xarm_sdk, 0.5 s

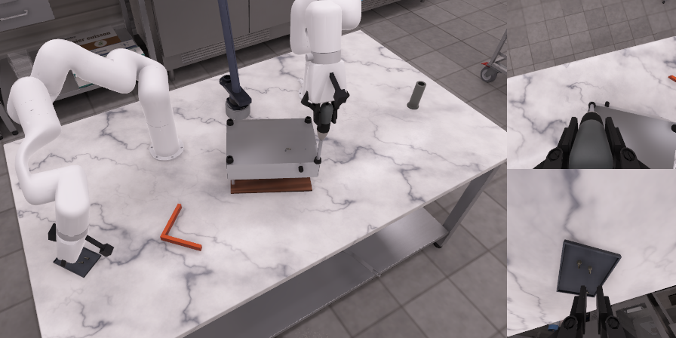R 374 -726 59, -20 -28 -94, 81 -59 1, 13. L 486 26 337, 33 -9 -94, -25 -97 0, 36. Camera 1110 -552 1049, -58 33 -75, 49 87 0
right.set_servo_cartesian([374.0, -726.3, 58.6, 179.6, 20.3, 53.5])
right.set_gripper_position(124)
left.set_servo_cartesian([485.7, 26.0, 337.2, 179.7, -19.8, -14.5])
left.set_gripper_position(345)

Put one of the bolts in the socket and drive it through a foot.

right.set_servo_cartesian([374.0, -726.3, 58.5, 179.6, 20.3, 53.5])
left.set_servo_cartesian([484.9, 27.6, 329.9, 180.3, -19.0, -14.6])
left.set_gripper_position(251)
